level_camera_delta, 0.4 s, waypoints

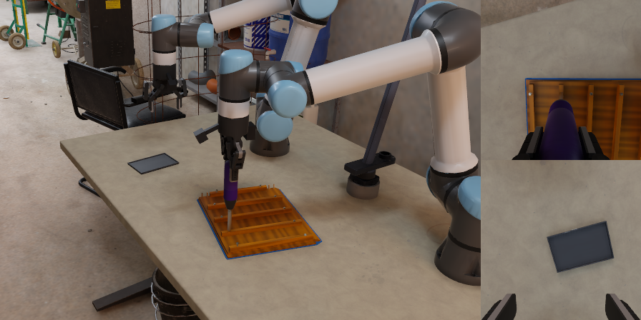R -228 587 1644, 0 100 0, -92 0 -40, 84. L 0 579 1176, 0 100 0, -32 0 95, 36. Camera 1547, 2 43 90, 100 -4 0

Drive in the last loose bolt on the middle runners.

R500500500 L500505500501501500491
